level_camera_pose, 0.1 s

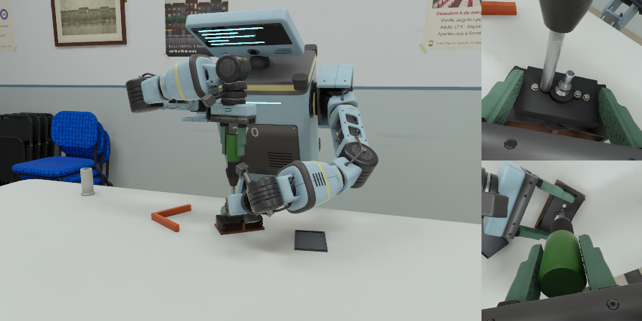R -20 180 1004, -1 100 -1, -85 0 52, 37. L -3 345 1006, -27 46 84, 95 0 31, 79. Base. Camera 397, 0 20 98, 100 0 0
R495545501499600499415500552037 L499586501473546584595500531079 B500500500

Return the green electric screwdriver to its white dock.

R495544501500600500415500552000 L499588501473547584595500531064
